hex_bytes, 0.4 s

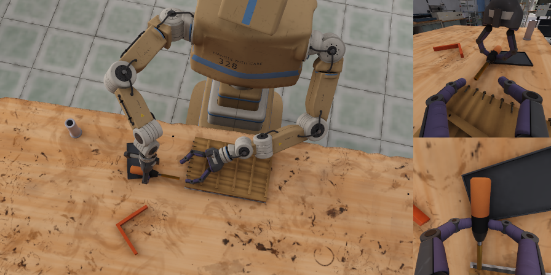R -179 1723 534, -4 99 -12, 21 12 97, 24, tips 0 -23 131, 0 17 129. L -39 1695 533, -89 36 -27, -29 0 96, 60, tips 0 39 146, 0 -38 147. Base. Camera 1742, 2 93 37, 100 -2 0

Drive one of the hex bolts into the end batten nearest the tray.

7FE82C8078317DA811EE98008008008008008007FE7FC7FE80080080085E800800800800800800800800800
